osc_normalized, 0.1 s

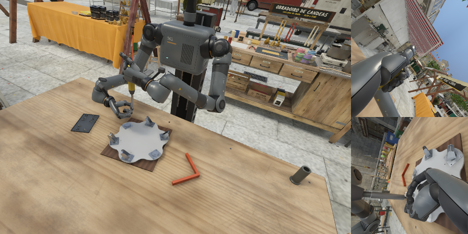R 478 -67 138, -53 84 10, 74 51 -44, 0, tips 18 39 107, 24 52 108, 6 44 68, -13 41 61. L 435 -108 369, -69 -70 16, -72 68 -16, 0, tips 70 -93 79, 24 -40 74, 6 -39 72, -13 -35 68. Camera 1036 405 690, -72 -30 -63, -46 88 11

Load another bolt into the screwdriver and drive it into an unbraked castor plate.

[0.001, 0.000, -0.010, 0.000, 0.000, 0.000, 1.00, -0.001, 0.009, -0.001, 0.000, 0.000, 0.000, 0.000, 0.000, 0.000, 0.000, 0.000, 0.000, 0.000, 0.000, 0.000, 0.000, 0.000, 0.000, 1.00, 0.000, 0.000, 0.000, 0.000, 0.000, 0.000, 0.000, 0.000, 0.000, 0.000, 0.000, 0.000]
